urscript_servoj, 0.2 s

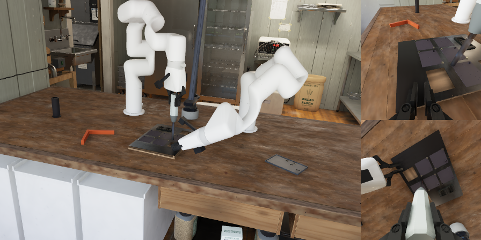R joints 42 2 4 118 0 60 79, 391 13 212, 1 1 -100, -55 -84 -1, 34. L joints 139 -57 -122 118 17 39 -116, 499 67 42, -25 -80 -54, -95 30 0, 12. Camera 1652 373 604, -91 -24 -35, -27 96 5
servoj([0.7270, 0.0321, 0.0778, 2.0515, -0.0049, 1.0489, 1.3826]) # right
rq_move(159) # right
servoj([2.4190, -0.9884, -2.1361, 2.0565, 0.2976, 0.6883, -2.0302]) # left
rq_move(221) # left

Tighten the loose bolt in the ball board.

servoj([0.7268, 0.0291, 0.0784, 2.0541, -0.0048, 1.0476, 1.3828]) # right
rq_move(255) # right
servoj([2.4235, -0.9922, -2.1421, 2.0589, 0.2961, 0.6800, -2.0316]) # left
